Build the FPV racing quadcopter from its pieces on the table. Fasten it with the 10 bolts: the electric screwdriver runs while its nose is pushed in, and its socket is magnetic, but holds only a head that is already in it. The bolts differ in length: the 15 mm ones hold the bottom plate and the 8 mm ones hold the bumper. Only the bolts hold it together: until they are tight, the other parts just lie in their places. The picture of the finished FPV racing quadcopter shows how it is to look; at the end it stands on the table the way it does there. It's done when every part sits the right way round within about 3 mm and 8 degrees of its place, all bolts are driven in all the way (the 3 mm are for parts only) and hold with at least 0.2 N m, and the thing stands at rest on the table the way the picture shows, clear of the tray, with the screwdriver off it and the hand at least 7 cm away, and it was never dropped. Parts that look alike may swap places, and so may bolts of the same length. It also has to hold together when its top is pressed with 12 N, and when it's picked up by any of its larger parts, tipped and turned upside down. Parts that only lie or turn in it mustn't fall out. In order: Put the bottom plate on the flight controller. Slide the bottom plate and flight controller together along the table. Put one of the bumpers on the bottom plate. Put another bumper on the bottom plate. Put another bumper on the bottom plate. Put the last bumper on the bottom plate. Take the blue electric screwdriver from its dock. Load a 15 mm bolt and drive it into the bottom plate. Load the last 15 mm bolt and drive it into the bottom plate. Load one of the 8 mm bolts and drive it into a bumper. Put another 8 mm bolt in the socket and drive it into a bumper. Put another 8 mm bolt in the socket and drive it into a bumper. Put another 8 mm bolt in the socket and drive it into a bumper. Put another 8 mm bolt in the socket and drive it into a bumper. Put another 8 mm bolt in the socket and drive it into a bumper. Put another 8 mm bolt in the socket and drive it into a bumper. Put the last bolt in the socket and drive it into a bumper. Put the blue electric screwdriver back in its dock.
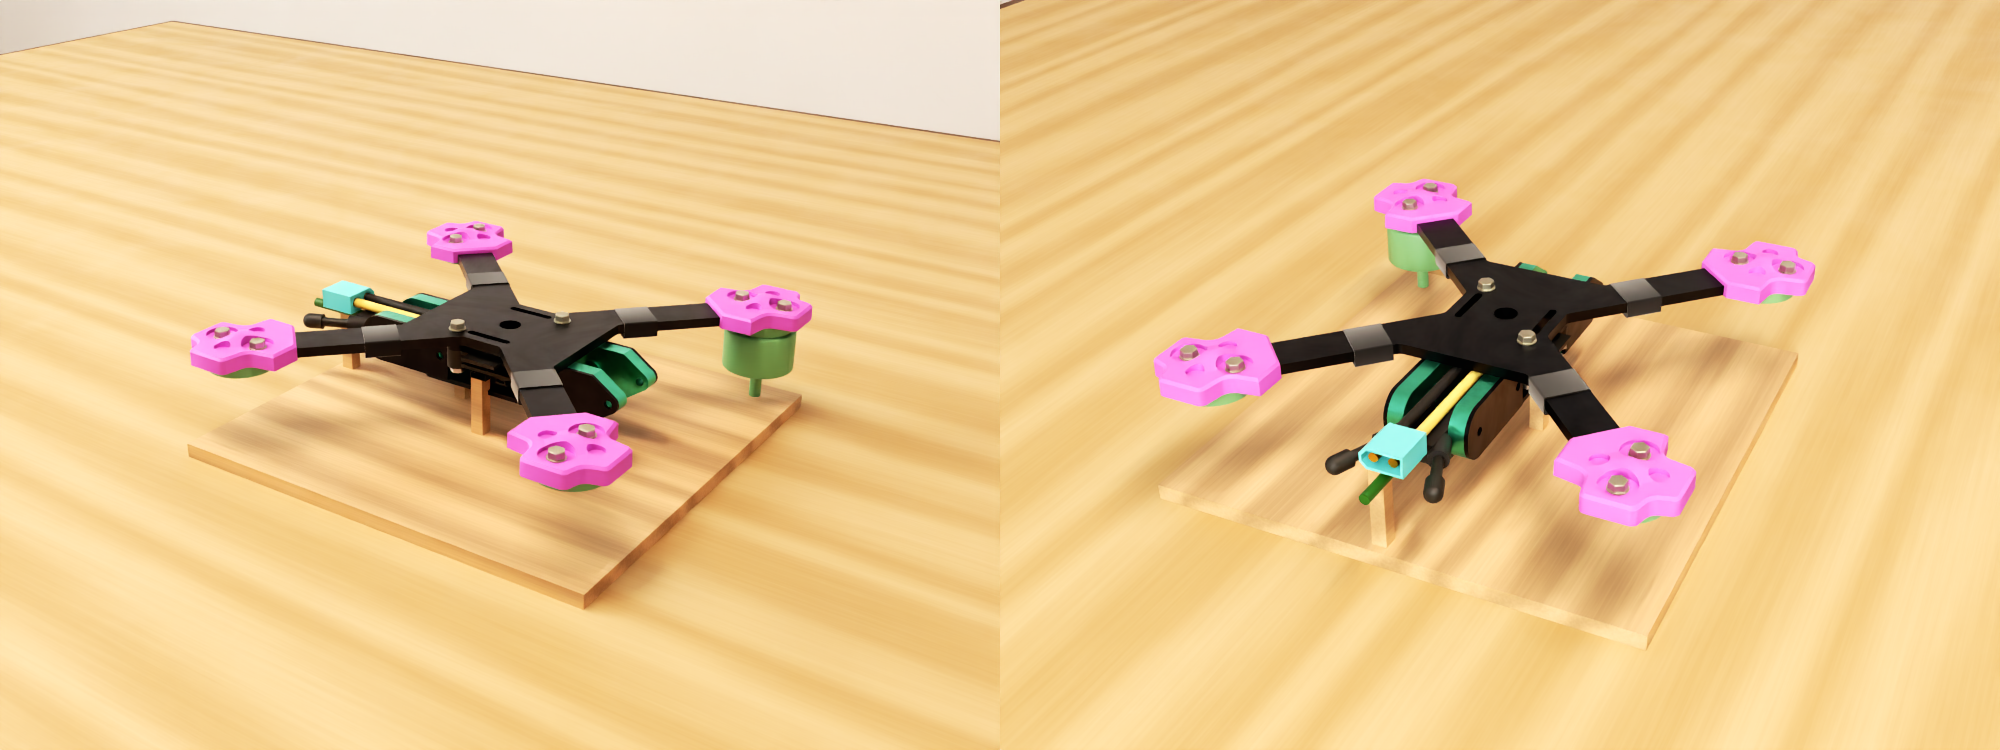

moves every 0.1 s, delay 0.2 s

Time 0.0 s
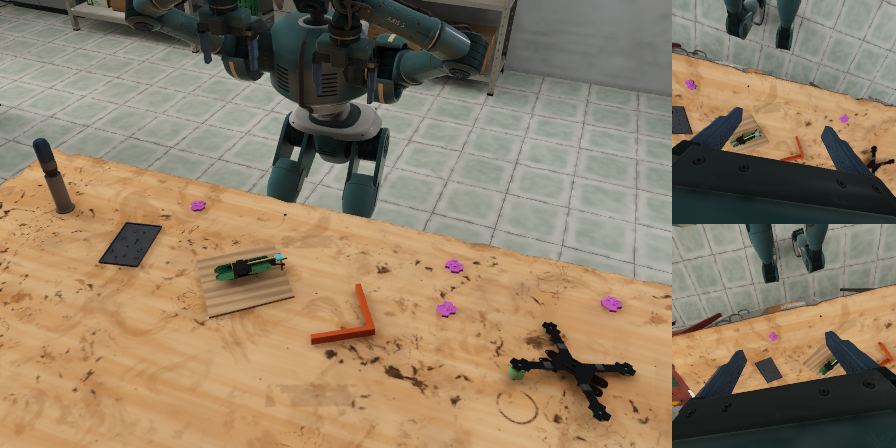C540 R435641565500600500594500467110e379620601 L503646533500600500594500466110e569625545

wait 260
R500499500 L500499500
R500495500 L500495500
R500487500e500486500 L500487500e500486500
R500479500e499477500 L500479500e501477500
R500474501e498472499 L500474501e501472499
R500473500e498471499 L500473500e501471498
R500475500e497472498 L500475500e502473497
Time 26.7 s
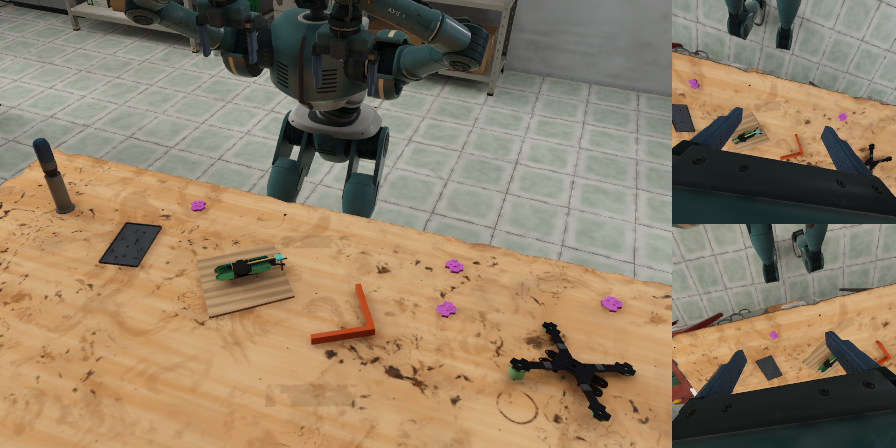C540 R435633565500600500594500467110e380612601 L503638533499600500594500466110e568617545

R500478500e497475497 L500478500e502476496
R500485500e496482497 L500485500e502482496
R500493499 L500493499
hold
R500500500
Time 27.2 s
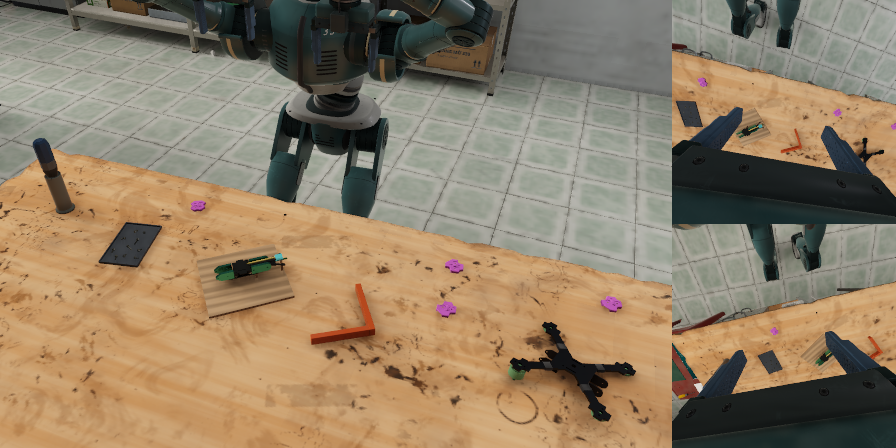C540 R435622565500600500594500467110e380602601 L503627533500600500594500466110e568607545

hold
hold
hold
hold
hold
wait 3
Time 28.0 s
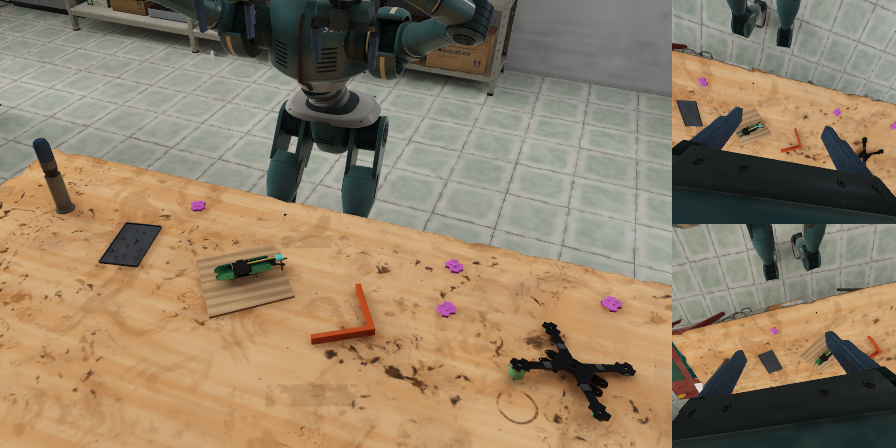C540 R435622565500600500594500467110e380602601 L503627533500600500594500466110e568607545

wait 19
B500501500
B500504500
B500509500
B500514500
B500518500
B500521500
B500525500
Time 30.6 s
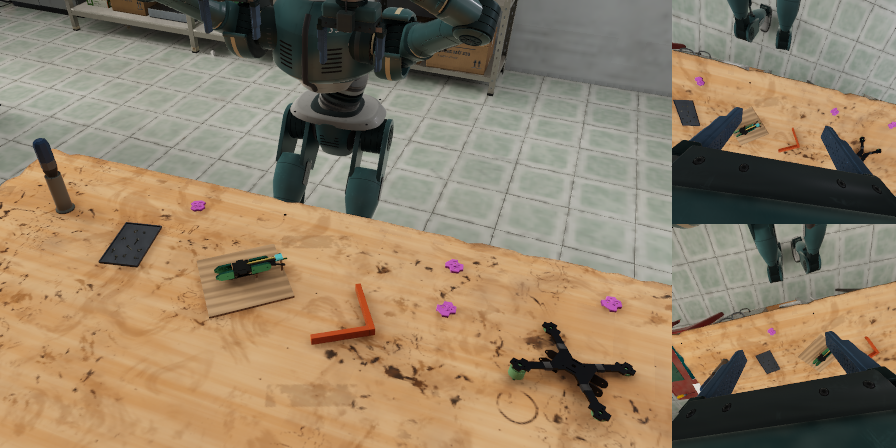C540 R441622563500600500594500467110e385602599 L508627531500600500594500466110e574607543

B500528500
B500530500
B500533500
B500535500
B500536500
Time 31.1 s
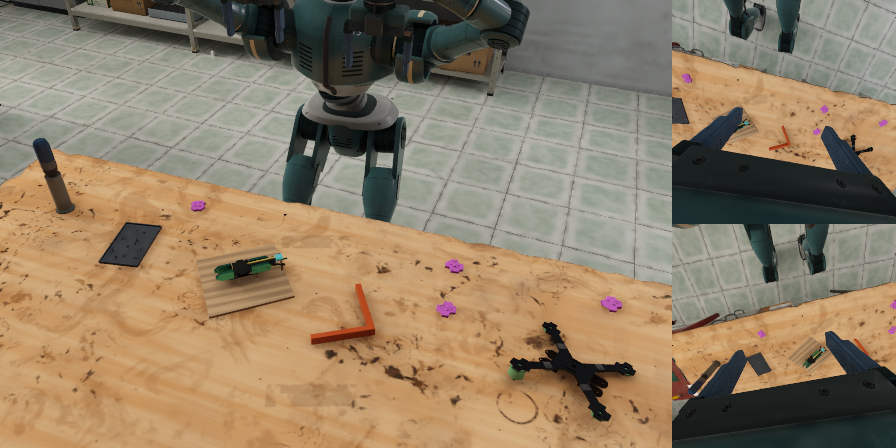C540 R456622558500600500594500467110e400602594 L523627526500600500594500466110e589607538

B500536500
B500537500
B500536500
B500535501
B500534501
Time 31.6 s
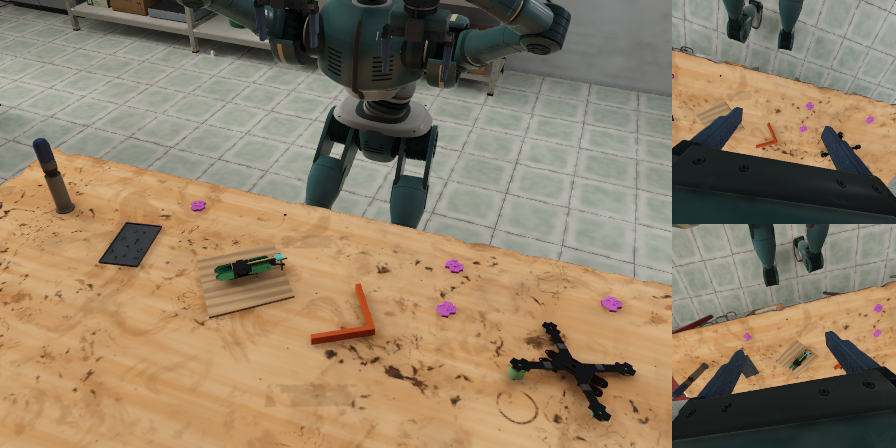C540 R473622552500600500594500467110e416602588 L540627520500600500594500466110e604607533

B500533500
B500531500
B500527500
B500524500
B500520500
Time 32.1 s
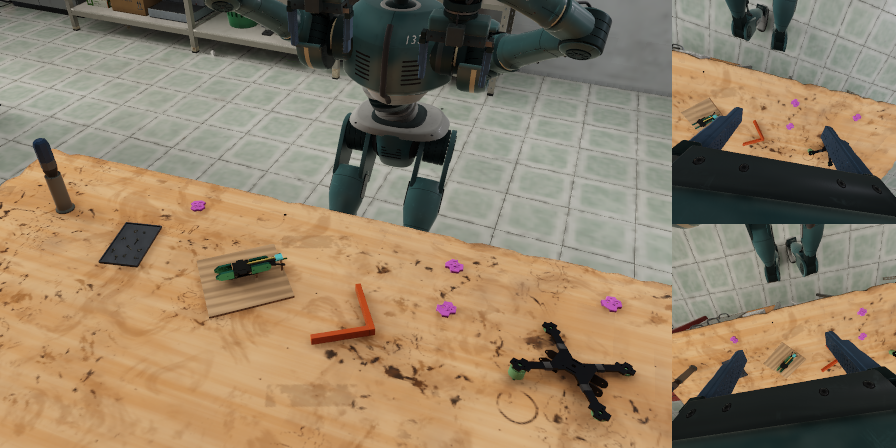C540 R492622546500600500594500467110e436602581 L559627513499600500594501466110e624607526

B500516500
B500512500
B500508500
B500504500
B506501500
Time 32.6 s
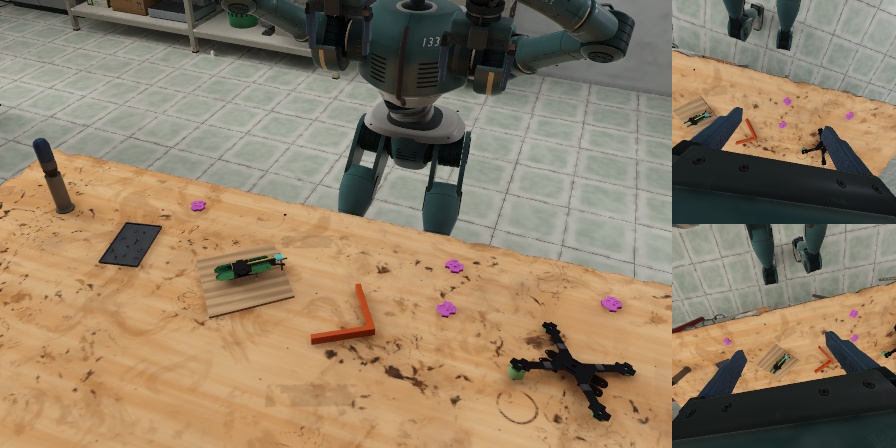C540 R500622543500600500594500467110e444602578 L567627511499600500594501466110e632607523

B520500500
B534500499
B542500499
B541500499
B529500500
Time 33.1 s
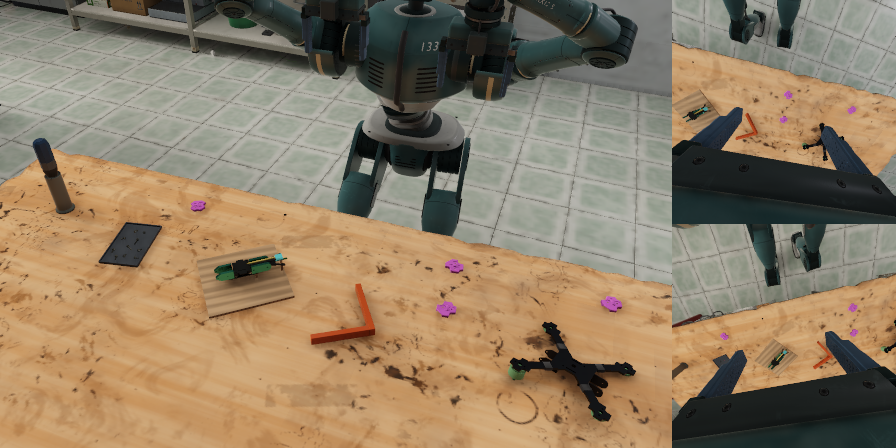C540 R495622531500600500594500467110e440602566 L563627498500600500594500466110e628607510

B512500500
hold
hold
hold
hold
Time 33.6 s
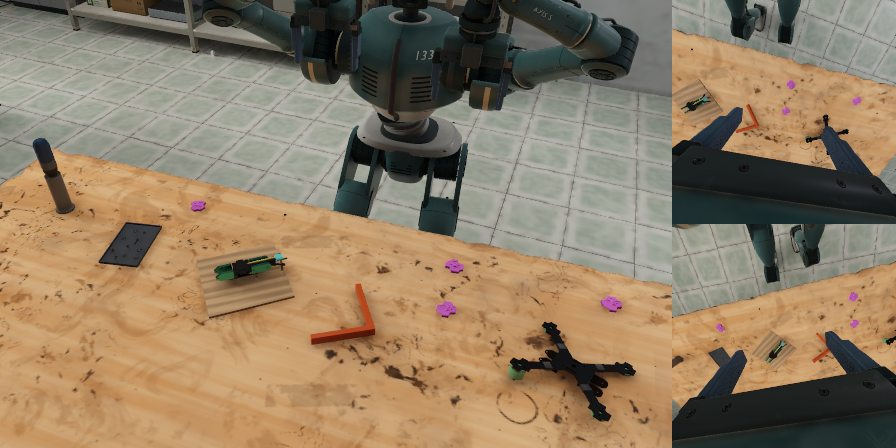C540 R493622524500600500594500467110e437602559 L560627492500600500594500466110e625607503

hold
hold
hold
hold
hold
hold
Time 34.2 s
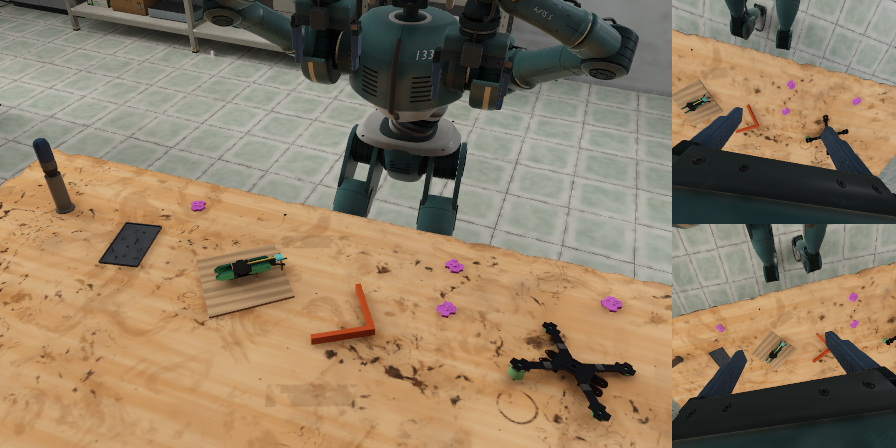C540 R493622524500600500594500467110e437602559 L560627491500600500594500466110e625607503

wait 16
L501502498500499500500
L505507492500497500500e507500504
L510515485500494501495e515500508
L516524476499490502500e521504509
L520530470499487502495
L522532469499486502500
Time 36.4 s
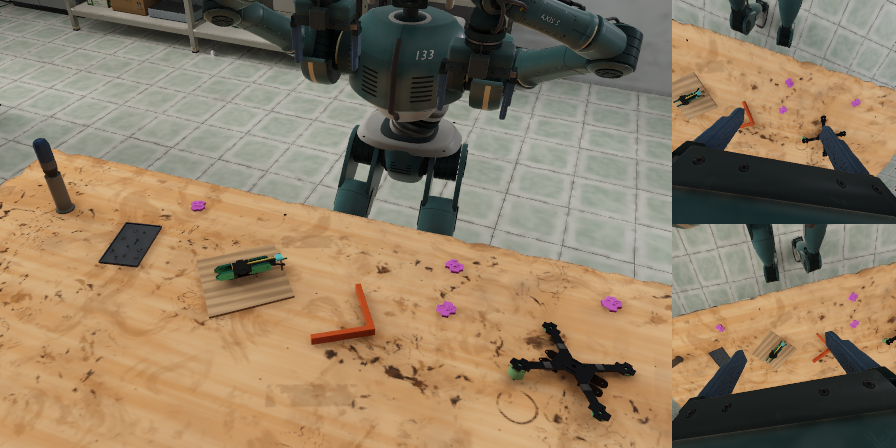C540 R493622524500600500594500467110e437602559 L564634485498600499597502475105e631607506

L522533469499486503496
L521531469499487503500
L521530469499486502496
L520531468499486502500e510514502
L520532468499486502496
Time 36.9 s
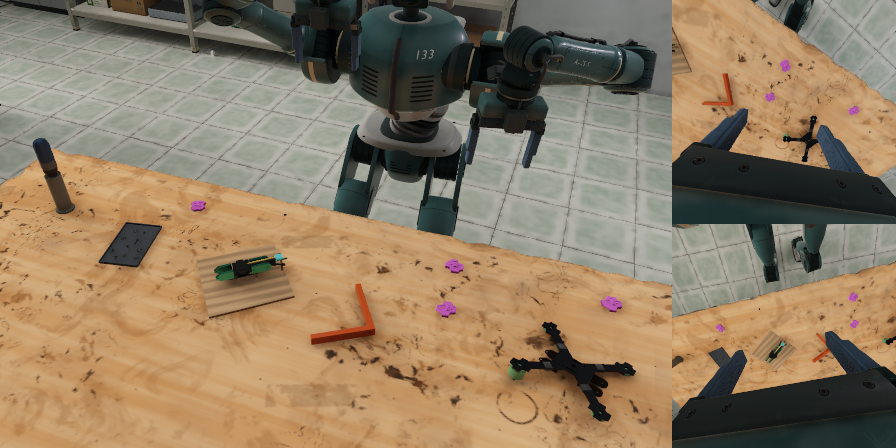C540 R493622524500600500594500467110e437602559 L576651467494600497600506502092e641619506

L521532467499486502500
L522532467499486502496
L523532468499486502500
L523532468499486503496
L521532468499486503500
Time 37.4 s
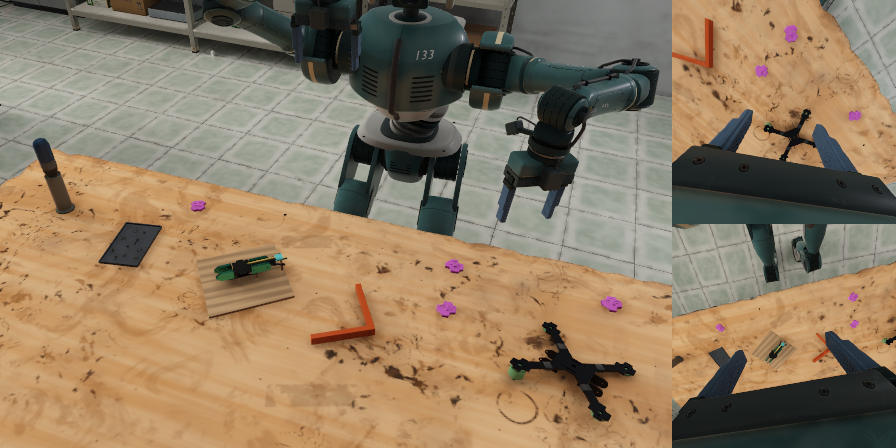C540 R493622524500600500594500467110e437602559 L589669449491599494595510528084e644627506

L519531468499487502496e496507495
L520532467499487502500
L521531468499486502496
L522531469499486502500
L521531469499486502496
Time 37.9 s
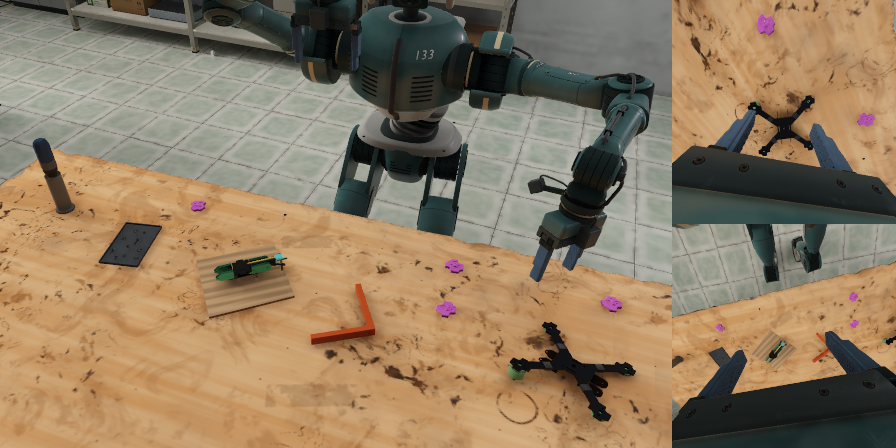C540 R493622524500600500594500467110e437602559 L599686433489599491585514550073e642631504

L519530469499486502500
L517531469498487502500
L515531473498489502500
L511528480499492502500
L504520490
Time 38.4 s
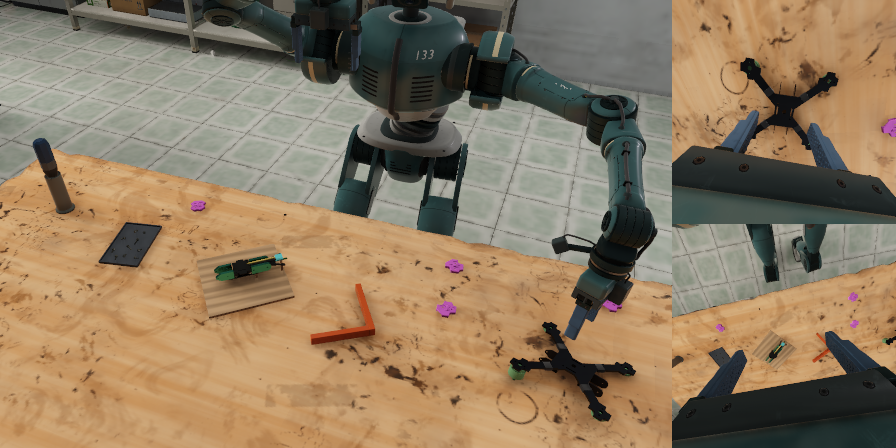C540 R493622524500600500594500467110e437602559 L611703416488598487569518570068e635639497

L500511497499499500503
L499504499
L499501500500500500495
hold
hold
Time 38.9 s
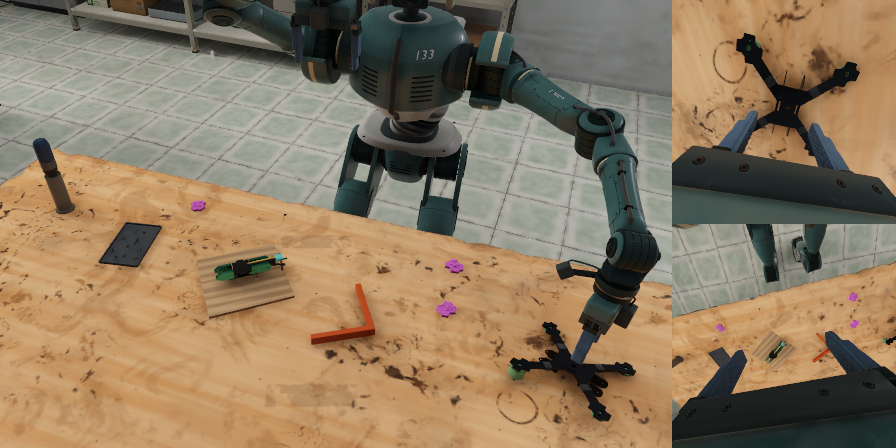C540 R493622524500600500594500467110e437602559 L613711413487598485565519574068e629645494

hold
hold
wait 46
L500504501
L498514502
L497523502500501499500e495506498
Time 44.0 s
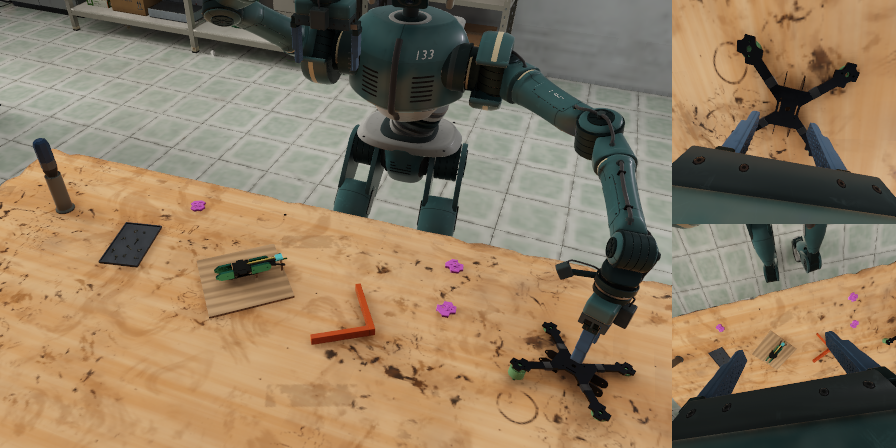C540 R493622524500600500594500467110e437602559 L613712413487598485565519574066e629645494

Re500500500 L496525500
L497523498500500500500e491511496
L499517498
L499508498
L500505500
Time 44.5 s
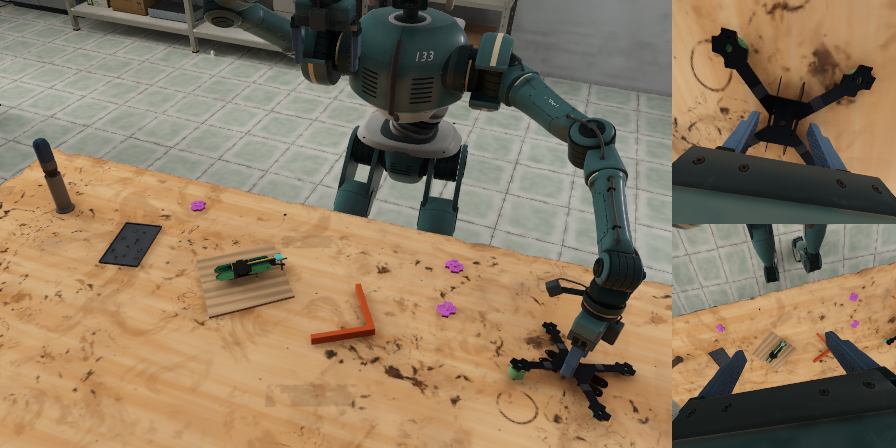C540 R493622523500600500594500467110e437603559 L611723413488598486565519573066e626650493

hold
hold
L500500500500500500460
L500500500500500500460
L500500500500500500460
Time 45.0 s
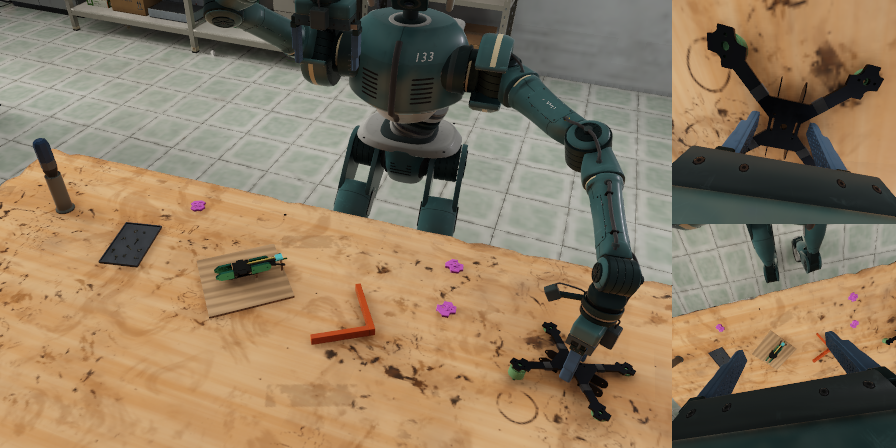C540 R493622524500600500594500467110e438603559 L611725412488598486565519573061e625651493

L500500500500500500460
L500500500500500500490
L500500500500500500490
L500500500500500500490
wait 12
Re500496504 L500499500
L500490500
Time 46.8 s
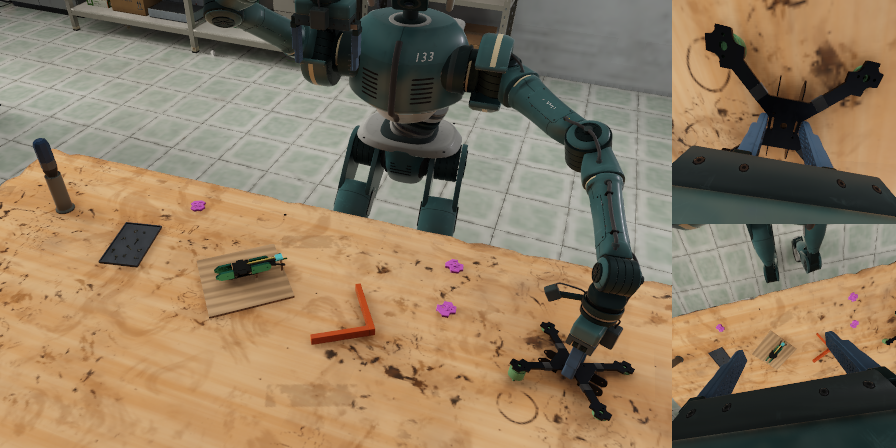C540 R493622524500600500594500467110e438603559 L611725412488598486565519573044e625651493

L501476499
L501468500
L500467500
L500478501
L500491501
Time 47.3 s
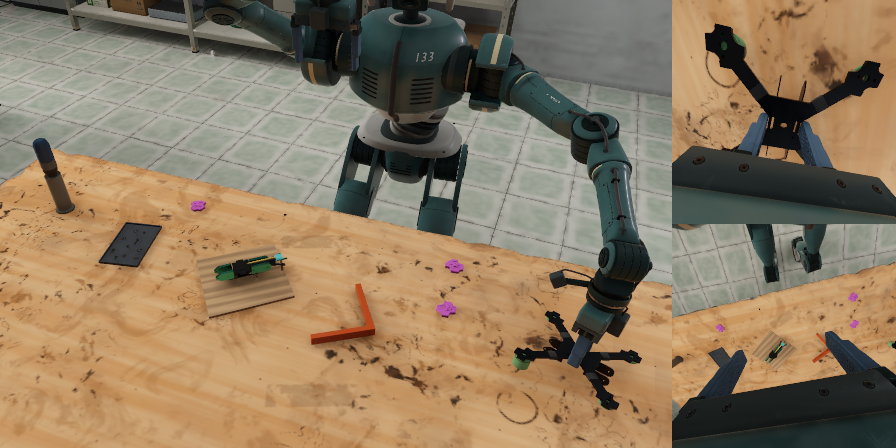C540 R493622524500600500594500467110e438602560 L612713412488598486565519573044e628645494

L500499500
hold
hold
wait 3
B500498500
B500494500
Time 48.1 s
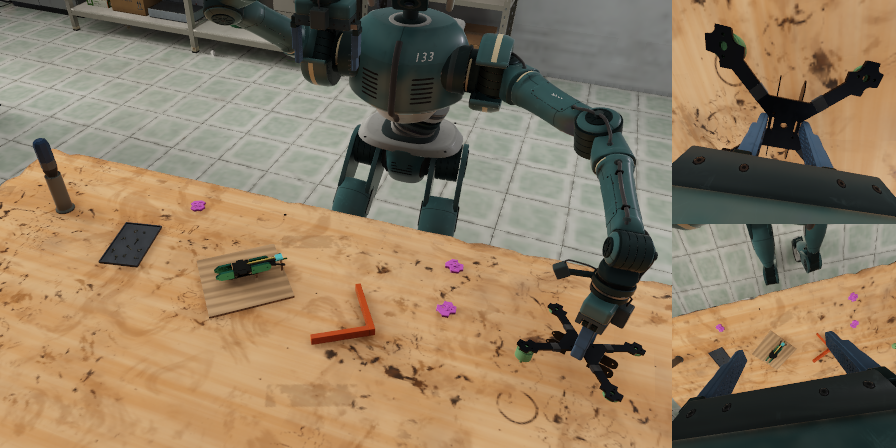C540 R493622524500600500594500467110e438602560 L612711412488598486565519573044e628644494

B500489500
B500483500
B500478500
B499474500
B499471500
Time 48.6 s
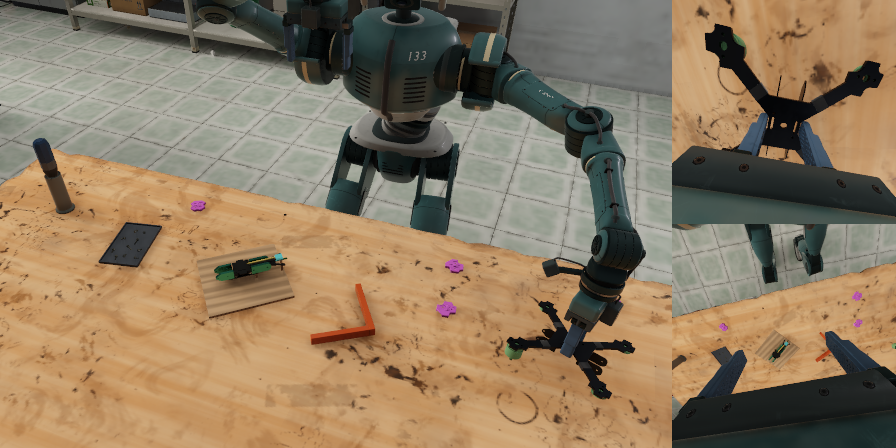C540 R486622526500600500594500467110e431602563 L605711415488598486565519573044e621644496

B500467500
B500466500
B500466499
B499465499
B499466500
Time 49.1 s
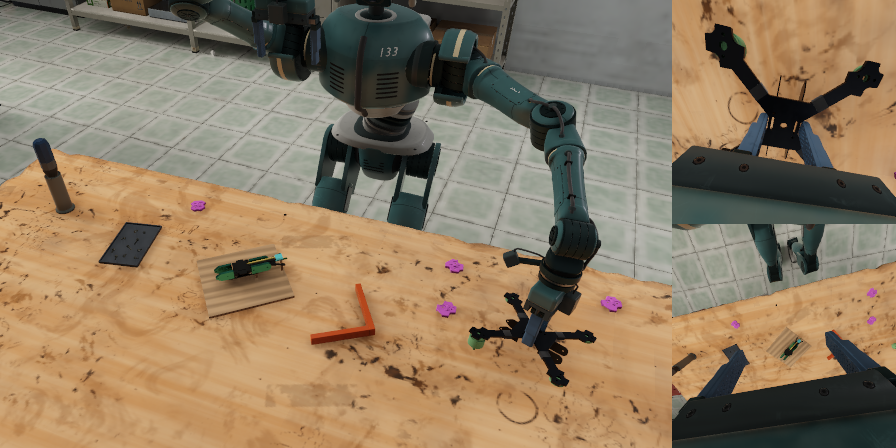C540 R469622532500600500594500467110e414602569 L588711421488598486565519573044e604644502

B500467500
B500471500
B500474500
B500479500
B500483500
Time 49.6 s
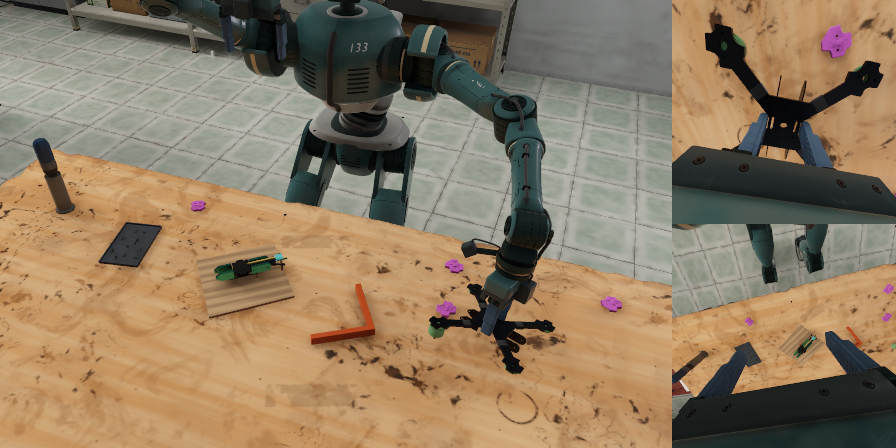C540 R453622538500600500594500467110e398602575 L571711427488598486565519573044e588644508

B500489500
B500494500
hold
hold
hold
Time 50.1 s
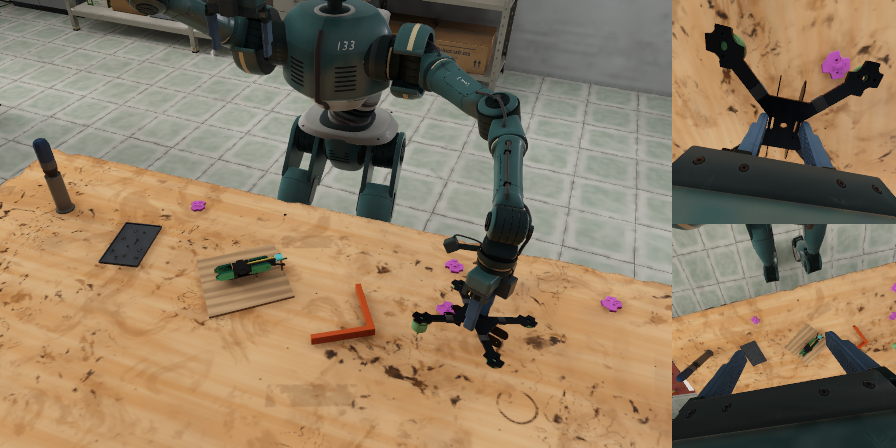C540 R447622540500600500594500467110e393602577 L566711429488598486565519573044e583644510

hold
hold
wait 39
R500497500 L498497501500499500500
R500492500e503493504 L493491504501497500500
R499491500e503490507 L485484508501495500500
